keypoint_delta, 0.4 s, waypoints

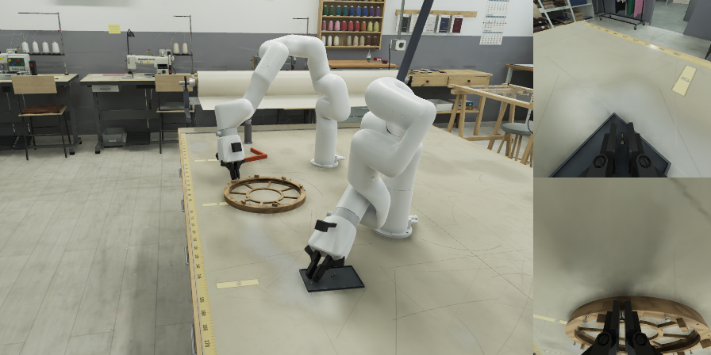R -115 599 1619, 18 93 -32, 79 6 61, 6. L 139 612 949, -51 58 -64, -78 0 62, 12. Camera 645, 1 35 93, 100 -2 0

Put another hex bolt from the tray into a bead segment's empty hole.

R500500500505500504495500496 L501504500499500500499500500
